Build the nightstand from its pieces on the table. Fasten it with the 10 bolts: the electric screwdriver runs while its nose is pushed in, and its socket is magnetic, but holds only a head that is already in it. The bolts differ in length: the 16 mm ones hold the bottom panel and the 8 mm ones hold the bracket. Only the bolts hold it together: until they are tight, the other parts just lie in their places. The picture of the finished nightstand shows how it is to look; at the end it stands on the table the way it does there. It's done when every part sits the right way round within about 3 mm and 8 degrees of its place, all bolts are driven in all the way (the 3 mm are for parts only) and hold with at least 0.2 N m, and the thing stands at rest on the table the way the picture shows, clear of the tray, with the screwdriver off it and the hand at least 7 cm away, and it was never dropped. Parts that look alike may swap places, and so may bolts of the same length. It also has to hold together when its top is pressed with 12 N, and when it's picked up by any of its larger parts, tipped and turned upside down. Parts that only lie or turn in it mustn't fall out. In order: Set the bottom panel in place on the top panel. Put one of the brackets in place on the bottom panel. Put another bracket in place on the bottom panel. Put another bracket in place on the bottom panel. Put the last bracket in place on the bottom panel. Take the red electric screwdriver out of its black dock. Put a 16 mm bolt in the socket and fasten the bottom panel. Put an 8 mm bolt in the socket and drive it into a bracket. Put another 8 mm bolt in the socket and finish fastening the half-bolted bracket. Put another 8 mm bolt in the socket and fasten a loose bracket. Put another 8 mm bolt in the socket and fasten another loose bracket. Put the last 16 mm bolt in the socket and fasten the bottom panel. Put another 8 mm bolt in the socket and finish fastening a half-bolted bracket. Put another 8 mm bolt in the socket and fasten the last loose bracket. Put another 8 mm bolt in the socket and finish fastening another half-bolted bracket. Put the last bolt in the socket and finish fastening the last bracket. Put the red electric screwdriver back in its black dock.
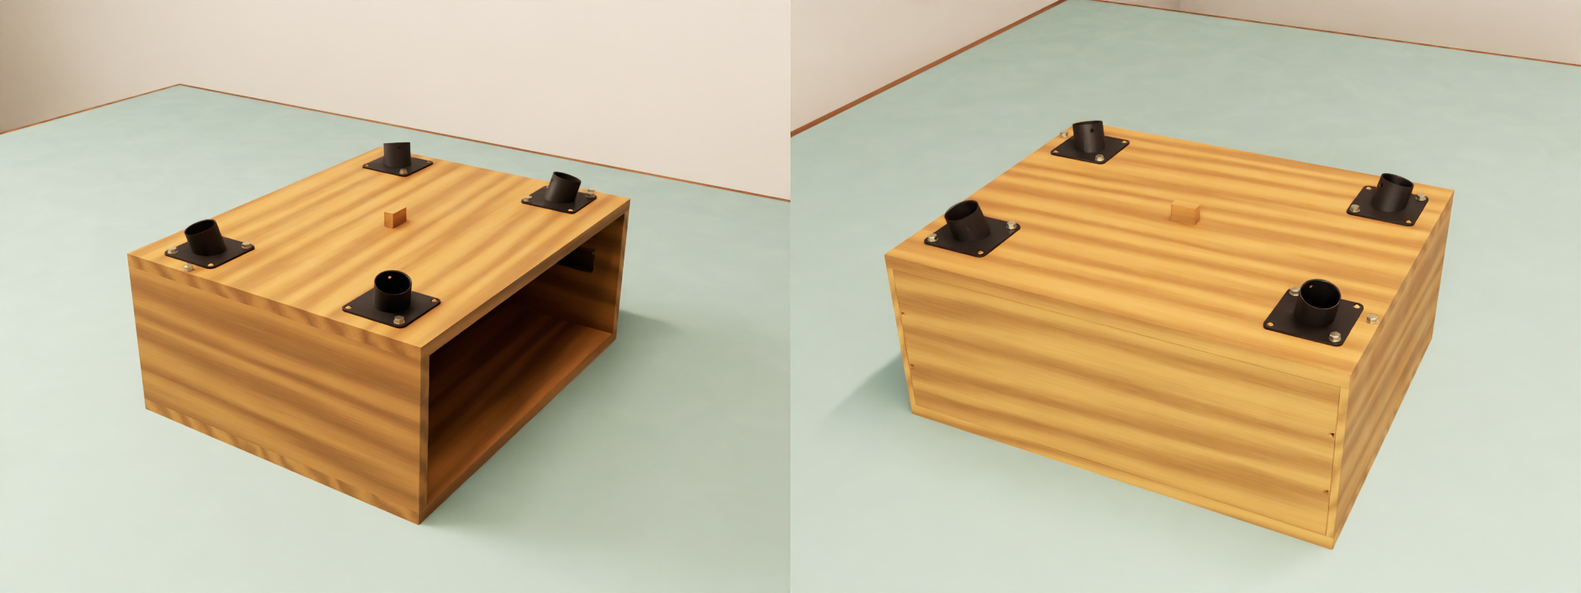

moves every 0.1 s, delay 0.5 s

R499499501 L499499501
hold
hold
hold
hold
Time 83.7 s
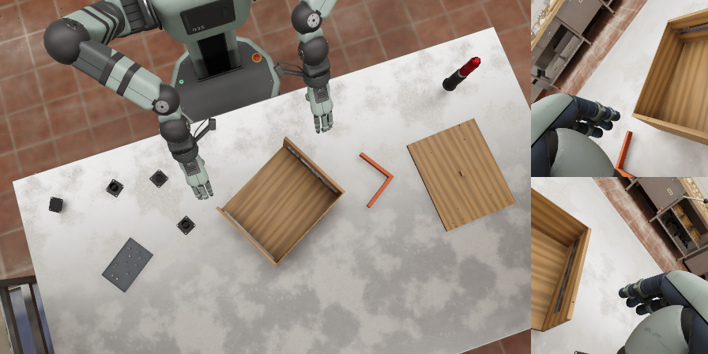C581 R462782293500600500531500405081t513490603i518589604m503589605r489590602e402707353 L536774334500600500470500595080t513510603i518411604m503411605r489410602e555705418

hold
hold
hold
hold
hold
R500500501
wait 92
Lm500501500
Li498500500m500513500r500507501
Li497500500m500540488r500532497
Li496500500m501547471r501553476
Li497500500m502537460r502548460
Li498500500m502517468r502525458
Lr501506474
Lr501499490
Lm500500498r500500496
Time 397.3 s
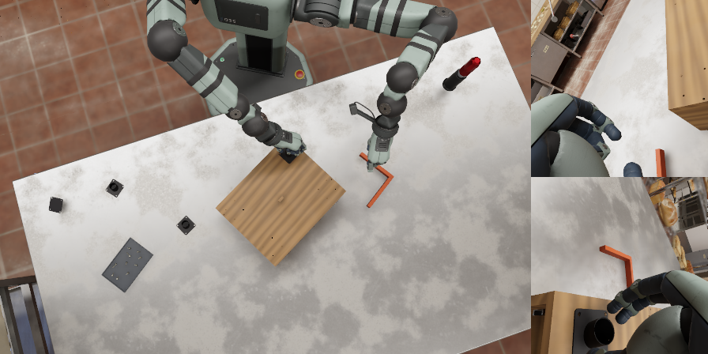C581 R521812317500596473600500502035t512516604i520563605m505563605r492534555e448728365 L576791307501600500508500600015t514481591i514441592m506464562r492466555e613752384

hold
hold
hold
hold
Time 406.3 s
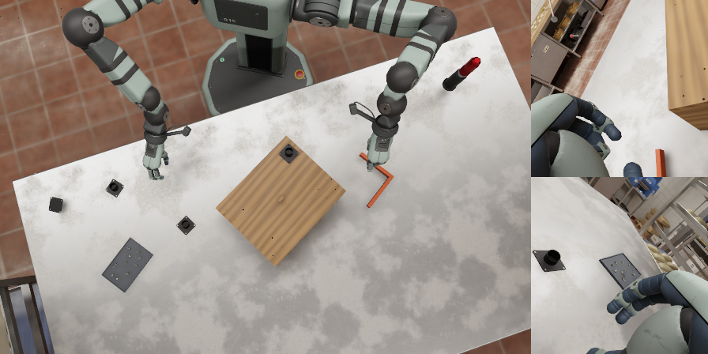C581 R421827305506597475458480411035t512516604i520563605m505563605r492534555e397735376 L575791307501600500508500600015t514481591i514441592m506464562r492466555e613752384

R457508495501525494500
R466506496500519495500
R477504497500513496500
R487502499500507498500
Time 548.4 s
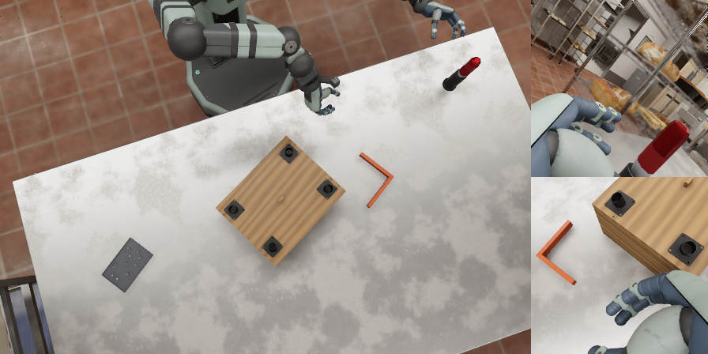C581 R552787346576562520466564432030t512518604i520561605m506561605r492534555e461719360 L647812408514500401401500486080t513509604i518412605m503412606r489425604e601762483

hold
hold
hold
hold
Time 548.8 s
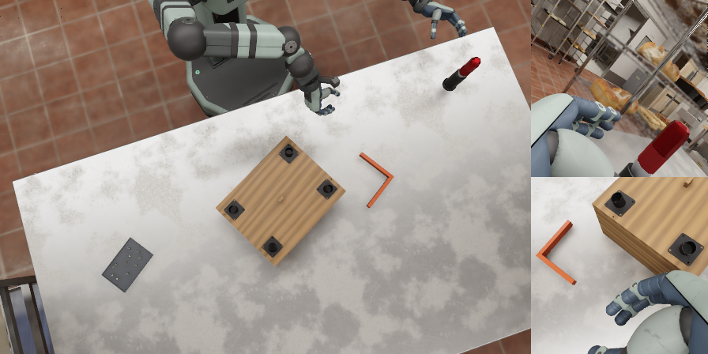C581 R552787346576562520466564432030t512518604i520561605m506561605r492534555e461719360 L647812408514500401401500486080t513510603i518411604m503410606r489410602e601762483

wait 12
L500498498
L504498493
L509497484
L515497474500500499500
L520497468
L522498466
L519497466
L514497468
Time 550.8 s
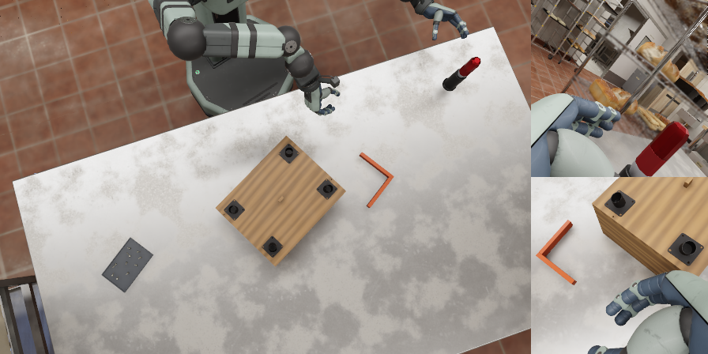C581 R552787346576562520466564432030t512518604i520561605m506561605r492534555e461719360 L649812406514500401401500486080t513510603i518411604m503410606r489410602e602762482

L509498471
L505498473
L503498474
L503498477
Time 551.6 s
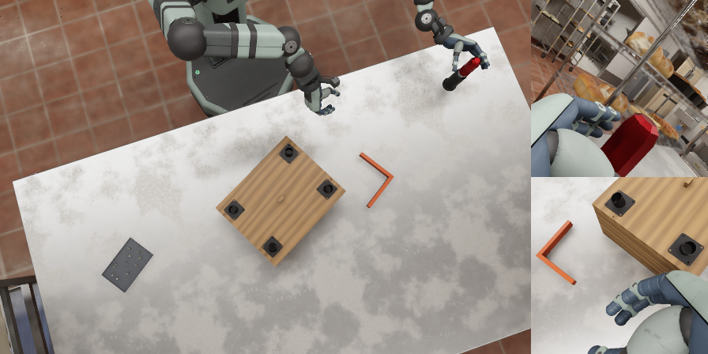C581 R552787346576562520466564432030t512518604i520561605m506561605r492534555e461719360 L662811379513499401401500487080t513511603i518411604m503410606r489410602e601765462

L499498496
hold
hold
L499498500
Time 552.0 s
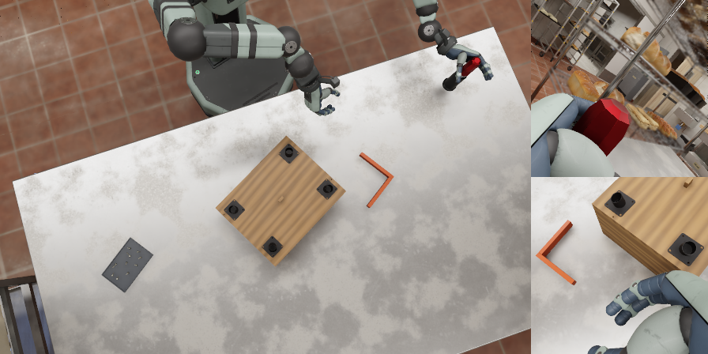C581 R552787346576562520466564432030t512518604i520561605m506561605r492534555e461719360 L664811371514500401401500486080t513511603i518411604m503410606r489410602e600767455

hold
hold
hold
hold
hold
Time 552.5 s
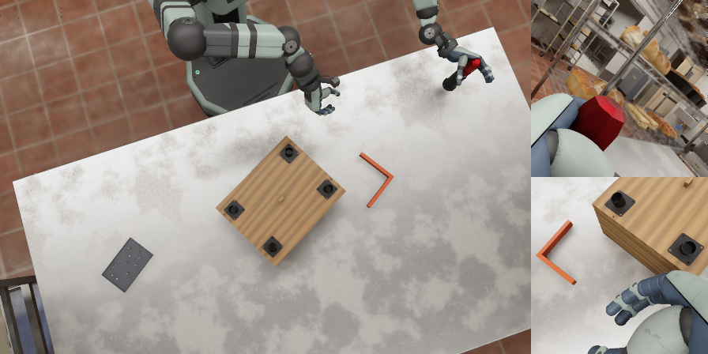C581 R552787346576562520466564432030t512518604i520561605m506561605r492534555e461719360 L664811369514500401401500486080t513511603i518411604m503410606r489410602e600768453

Lt501498501i500505501m500501500
Lt505487503i500529500m501517499r500508502
Lt511465501i499553481m501546484r501537496
Lt514448491i499549456m501553461r502556474
Lt511449482i499524450m501537451r502550453
Lt506470485i500503466m501514466r502525454
Lt503482486i501495487
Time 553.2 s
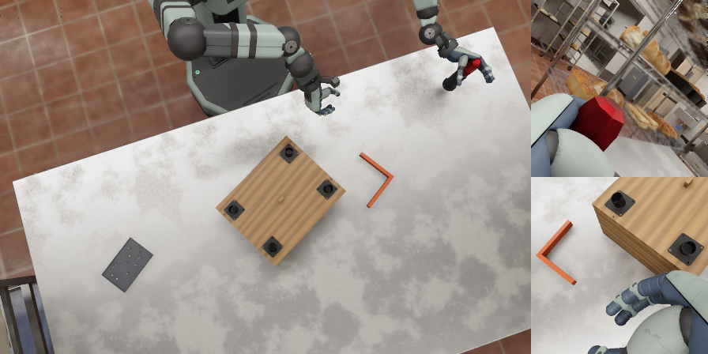C581 R552787346576562520466564432030t512518604i520561605m506561605r492534555e461719360 L664811369514500401401500486080t513510603i518412605m503410606r489410602e600768453

L498499501t501490490i500496490m500500489
Lt501491492i500496488m500500487r500498488
Lt499493493i500495488m500499486r500497487
Lt499492494i501494486m500498486r500497485
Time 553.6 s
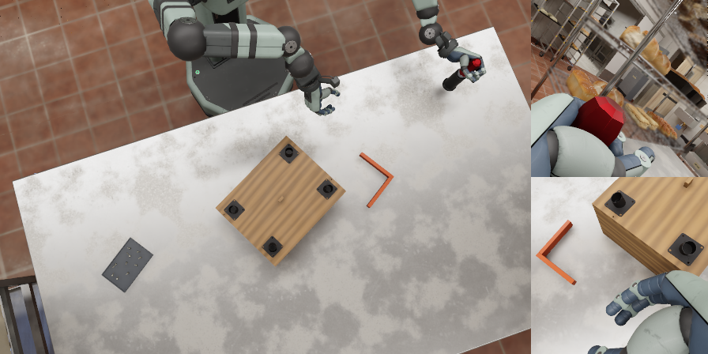C581 R552787346576562520466564432030t512518604i520561605m506561605r492534555e461719360 L664811369514500401401500486000t526463599i517469568m504465572r491464580e600768453

Lt499492494i501493486m500497485r500496485
Rt501497501i500504501m499497499 Li501493485m500496484r500495484
Rt500488502i498514502m499486490 Lt499492495i501492485m500496484r499494483
Rt500479500i496522500m499476473 Lt499491495m500494483r499493483
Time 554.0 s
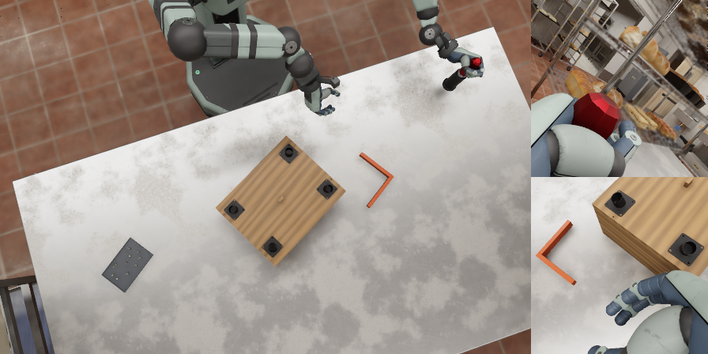C581 R552787346576562520466564432030t512518604i520561605m506561605r492534555e461719360 L664811369514499401401501486000t529450587i517468565m505468566r492471562e600768453

Rt500476498i494523497m500480464 Lt500493496i501492485m500494483
Rt501481497i495516497m501490469 Lt500493496i501493484m500494483r499493483
Lt500492496m500494483
Rm500500493 Lm500494482r500493482
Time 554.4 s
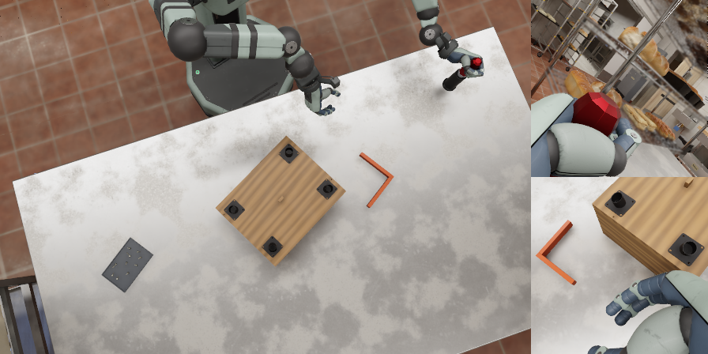C581 R552787346576562520466564432030t512518605i520561605m506560605r492534555e461719360 L664811369513499401401501487000t529448585i517469563m505469564r492472561e600769453

Ri499500500 Li500492484
Lt499491495r500493482
Lm500494482
Lt499490494i501492484r499493481
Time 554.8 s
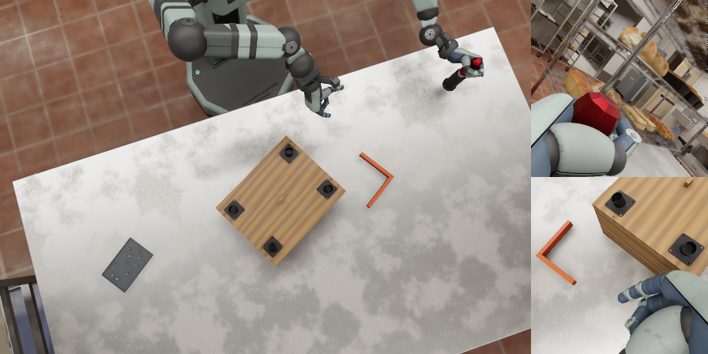C581 R552787346576562520466564432055t512494604i514586605m505537570r492534555e461719360 L664811369513498401401501487000t529448586i517469563m505470563r492472560e600769453

Li501493483m500494482
Lt499489493m500493482
Lm500493482r500492481
Lt499488492m500493482
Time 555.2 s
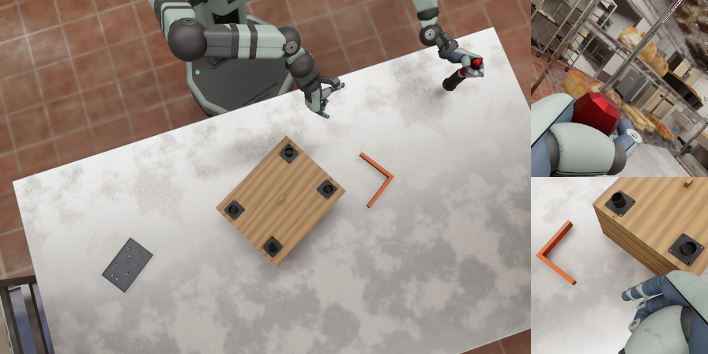C581 R552787346576562520466564432061t513489603i513589604m505537563r492534555e461719360 L665811368513498401401501487000t529448587i516470563m505470562r492473559e599769453

Li501493483r500492481
Lt499488491i501493482m500493482
Lt499487491r500492480
hold
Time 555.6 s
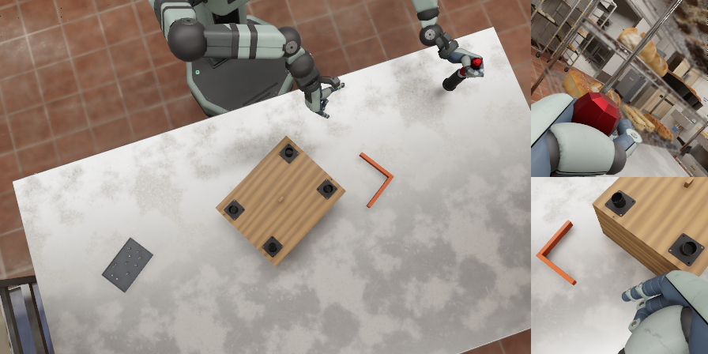C581 R552787346576562520466564432061t513489603i513589604m505537563r492534555e461719360 L665811368513498401401501487000t529448587i517470562m504471562r492473558e599769453

hold
Lt498488491
Li500493482r499492480
hold
hold
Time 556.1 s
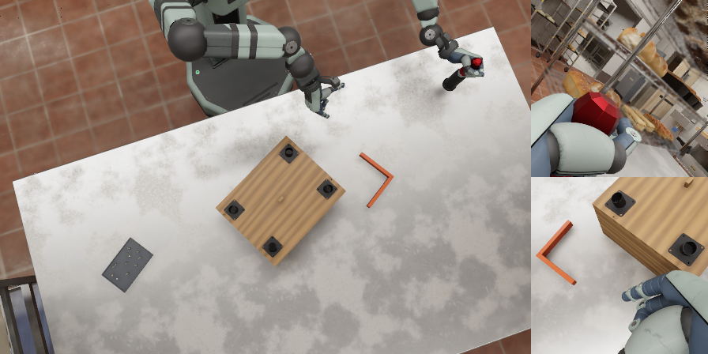C581 R552787346576562520466564432061t513489603i513589604m505537563r492534555e461719360 L665811368513498401401501487000t529447587i517470562m504472561r492474558e599769453

hold
Lr500492480
hold
Lt499489492
Li501493482
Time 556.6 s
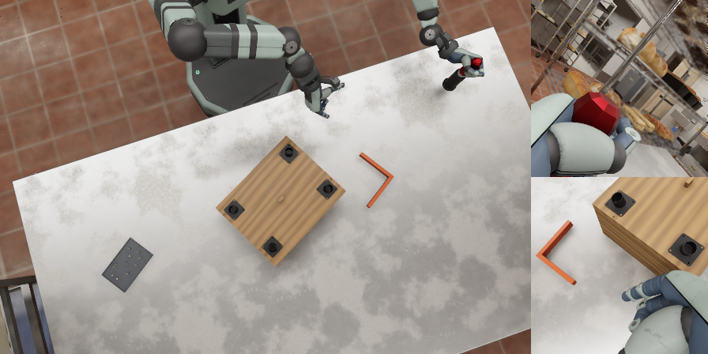C581 R552787346576562520466564432061t513489603i513589604m505537563r492534555e461719360 L665810368513498401401502487000t529446586i516471562m504472560r492474557e599769453

hold
Lt499489493
Lm500492483
hold
Lt498489493i501492481
hold
Lm501492484
hold
hold
Lm500492484
Lt498489493
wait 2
Rt500505501
R494500499499499500500t500509501i500496501
R489502496498497501500t500511497i500493501
R479505490497494502500t500512491i500490497 L497499502
R470508485495491503500t500511488i500490493 L498499501
R462511480494488504500t500510489i500490489 L497496500
R457513477493487505500t500510493i500491489 L497491500m500491485
R455514476492486505500t500510497i500491493 L497483500
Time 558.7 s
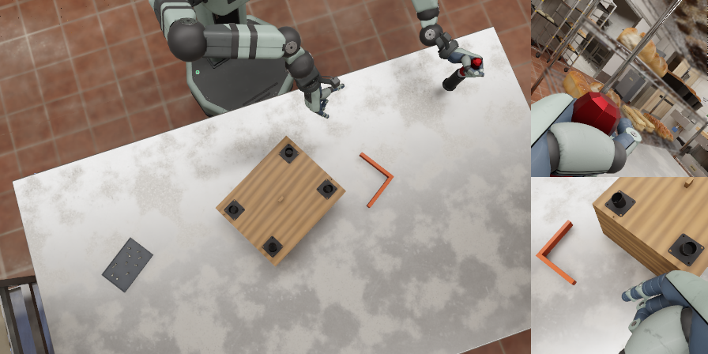C581 R551787346576562520466564431056t513493604i513588604m505537563r492534555e460719360 L665810368513498401401502487000t529447587i516471561m505472560r492475557e599769453

R455514476492485505500t501509499i501490497 L498474501
R455514476492485506500t501510500i501490500 L498466501i501492482
R455515476492486506500t501508500i501490500 L498461500
R455515477492486505500i501489500 L497458500
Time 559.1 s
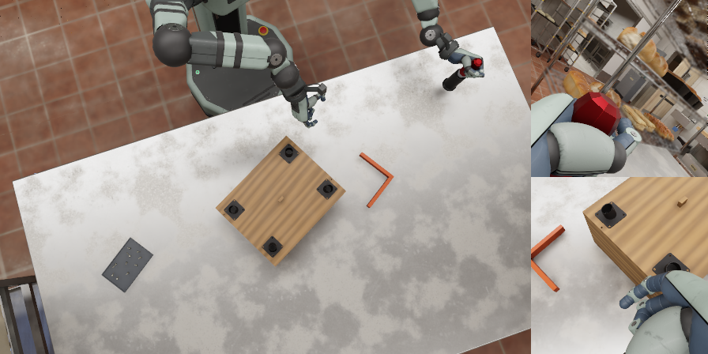C581 R540791339570567525472558423035t513508594i513574598m505537563r492534555e451719357 L665810368513498401401501487000t529447587i516471561m505472560r492475557e599769452

R454515477492486505500i501489500 L495457500
R455515476492485505500t500504500i501494500e470514497 L489460499501502501500
R455515476492485506500t500506500i501495500 L481465498501504501500
R455515476492486506500t500497499i501497498 L473471496500506500500
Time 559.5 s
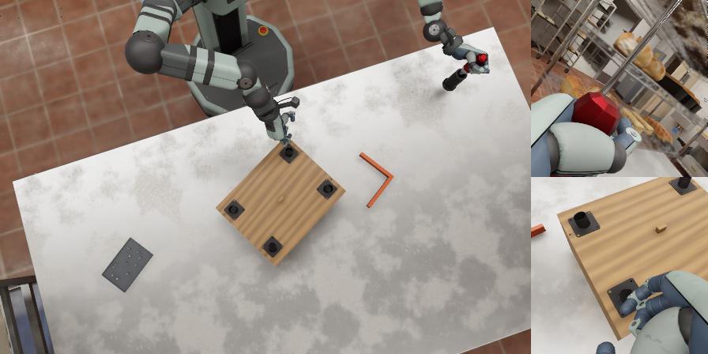C581 R523797330560574530484548414020t514518591i513564592m505537563r492534555e436722354 L665803368513498401401501486000t529447587i516471561m505472560r493475556e600762456

R456515476492486506500t500499498i501494497m500500498r500500498 L465478494500508500500e498489514
R457515476492485505500t500501498i501494497m500500497 L459482494499510500500r500491482
R457515477492485505500r500500497 L455484493499511499500
R456515477491486505500m500500497 L453484493499511499500m500491486
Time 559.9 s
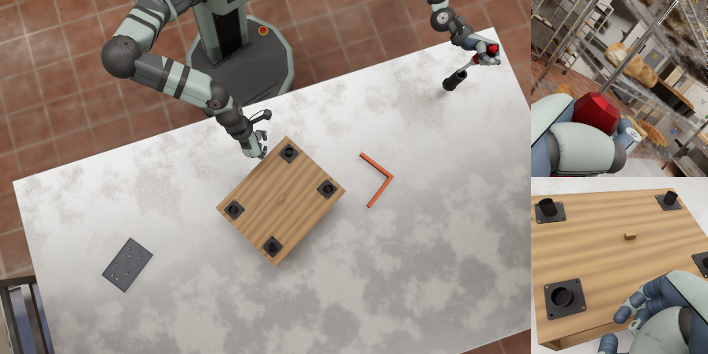C581 R502804319545583532502535406006t514525591i515550592m505536562r492534555e421727353 L663784367512499401401501488000t529447587i516471561m505472560r493475556e600751462

R456515477491486506500t501503499m500500497r500500498 L453485492499511499500
R456515476492485506500r500500498 L454485492499511499500
R457514476492485506500t500502502i499505503m500500504r500500503 L454484492499511499500
R456515477492486506500r500500504e490514500 L454484493499511499500
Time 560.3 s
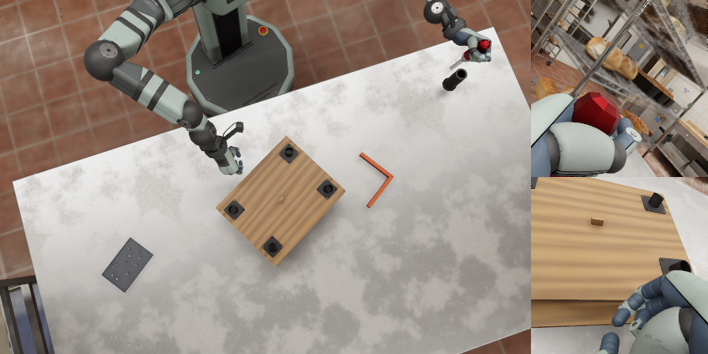C581 R483812308531590531520525405002t514526589i516545590m505536561r492534554e410733354 L649775365501498400400501499000t529447587i516471561m505472560r493475556e599745469

R456515478492486505500 L454484493499511499500
R455516478492486505500 L457485493499511499500
R456515477492485506500 L463488494499509500500r499490483
R459514479492486506500 L473491496499507500500
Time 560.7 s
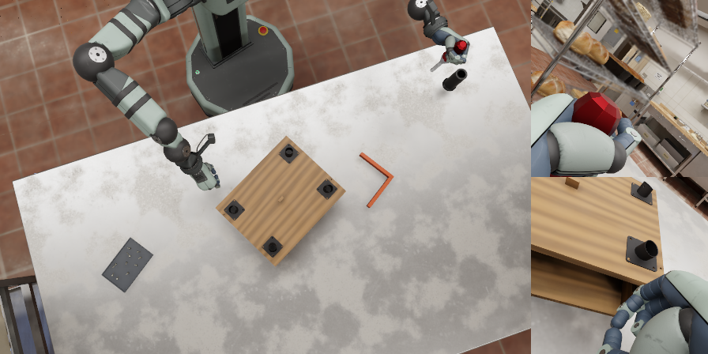C581 R464818298518595525538516409000t515530588i517543589m505536557r492534551e402738356 L628768362486496401401503514000t529447587i516471561m505472560r493475556e598741472

R464512482493488505500 L483494498500505499500
R472509487494491503500 L491496500
R482505492496494502500 L496498501
R491502497498497501500 L499499502
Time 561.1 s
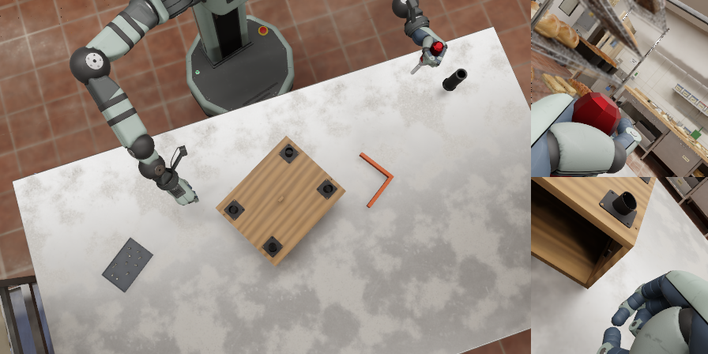C581 R444825287506599516556510418000t515531591i516548592m505536562r492534555e398743356 L609762358470495405405504530000t529447587i516471561m505472560r493475556e597737473

hold
hold
Lm500491487
Lr500490484
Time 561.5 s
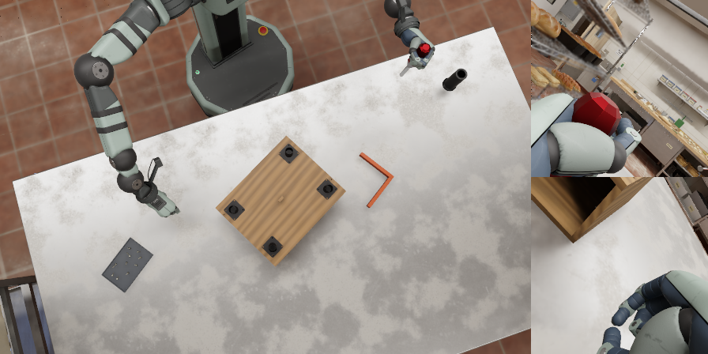C581 R429831279497600507569507428000t515531591i516548592m505536562r492534555e399748354 L600760357463494407407505537000t529447587i516471561m505472560r492475556e596735472

hold
Li502492483
B500499500
B501492500
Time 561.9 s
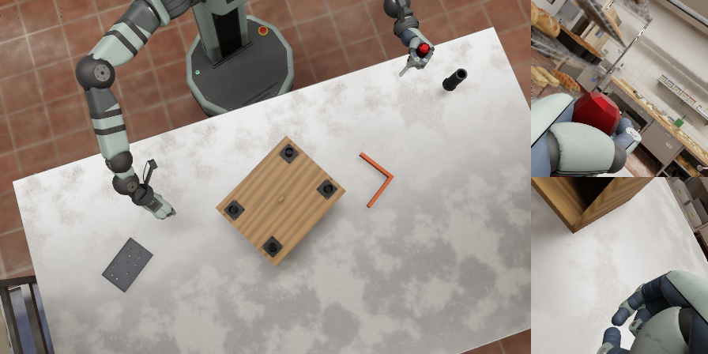C581 R426832277496600505571506430000t515531591i516548592m505536562r492534555e399749353 L600760357463494407407505537000t529447587i516471561m505472560r492475556e596735472

B503482500
Li501492483 B505470500
B507460499
B508451499
B509445499
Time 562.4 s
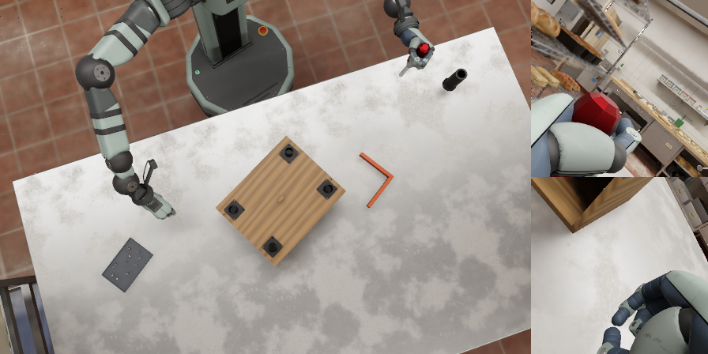C581 R426832278496600505571506430000t515531591i516548592m505536562r492534555e399749353 L600760357463494407407505537000t529447587i517471561m505472561r493475556e596735472

B509441499
B509439499
B509439499
B509442499
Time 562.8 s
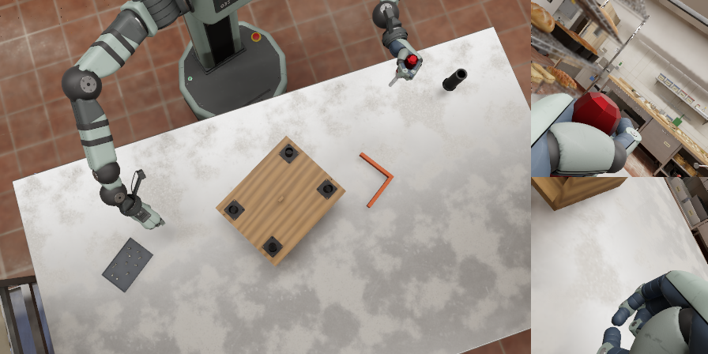C581 R416832268496600505571506430000t515531591i516548592m505536562r492534555e391749345 L589760347463494407407505537000t529447587i516471561m505472561r493475556e588735464

B509447499
B508455499
B506464499
B504474500
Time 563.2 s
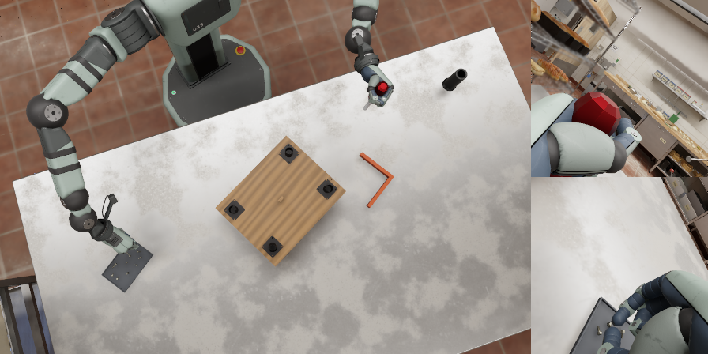C581 R399832253496600505571506430000t515531591i516548592m505536562r492534555e372749329 L572760332463494407407505537000t529447587i516471561m505472561r493475556e569735447

B502485500
hold
Lr499490484
hold
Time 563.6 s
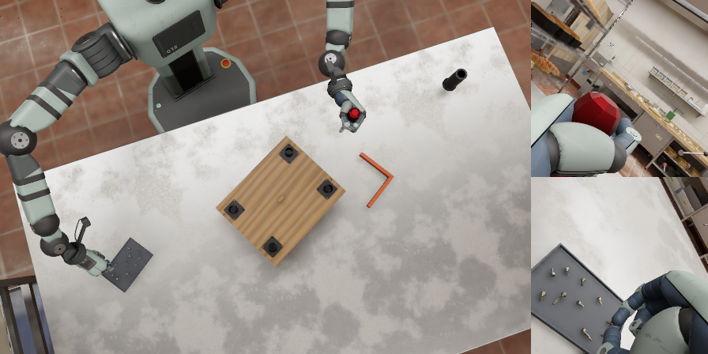C581 R379832236496600505571506429000t515531591i516548592m505536562r492534555e354749314 L552760314462494407407505537000t529447587i516471561m505472561r493475556e552735431

hold
hold
hold
hold
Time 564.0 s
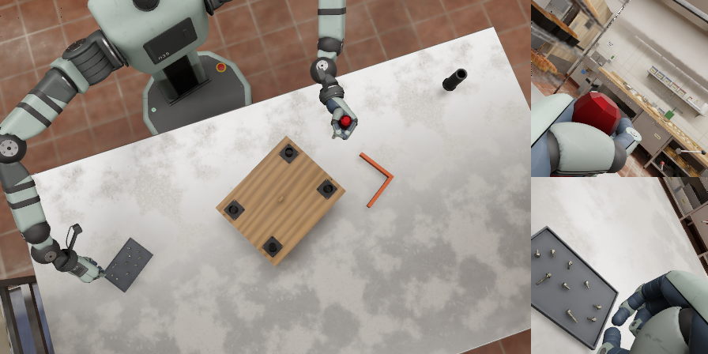C581 R375832232496600505571506429000t515531591i516548592m505536562r492534555e348748309 L549760311462494407407505537000t529447587i516471561m505472561r493475556e546736426

hold
hold
hold
hold
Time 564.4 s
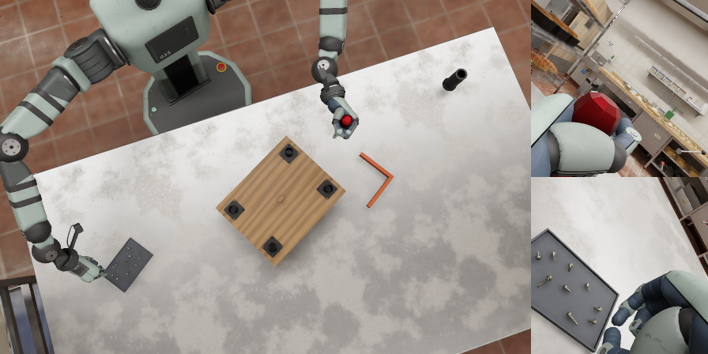C581 R375832233496600505571506429000t515531591i516548592m505536562r492534555e349749309 L549760311462494408407505537000t529447587i516471561m505472561r492475556e546735426

hold
Lr499490485
hold
hold
Lt498490493i501492484
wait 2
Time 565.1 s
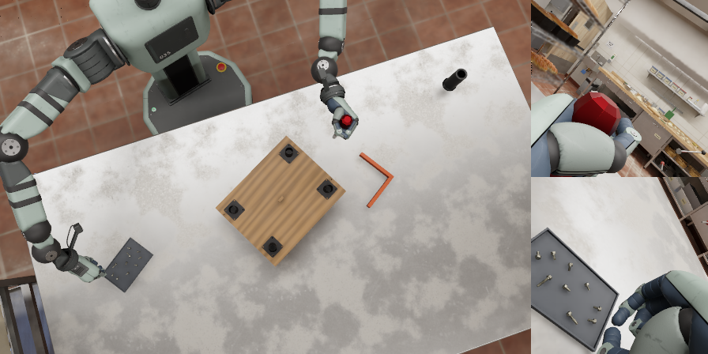C581 R375832233496600505571506429000t515531591i516548592m505536562r492534555e349749309 L549760311462494408407505537000t529447587i516471561m505472561r492475557e546735426

Lt499490493
hold
hold
Lr500491484
hold
hold
hold
hold
hold
Lm501491486
hold
hold
Lm500491486
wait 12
Lr499491483
hold
hold
hold
hold
Lm499491486
hold
hold
hold
Lm500491486
hold
hold
hold
hold
Lm501491486
hold
hold
hold
Lr500491484
hold
hold
hold
hold
hold
hold
hold
Lm500491486
hold
hold
hold
hold
hold
hold
Lm499491485
hold
hold
hold
Li501491484
Lm500491486
hold
hold
hold
Lm501491486
hold
hold
hold
hold
hold
Lm500491486
hold
hold
hold
hold
hold
hold
hold
hold
hold
Lr499491483
hold
hold
Lt499490494
Li502491484
R500499502500501500500
R501500503500505499500
R502501505499510497500
R503502506499517495500
R504504508499524493500
R506504509499529492500
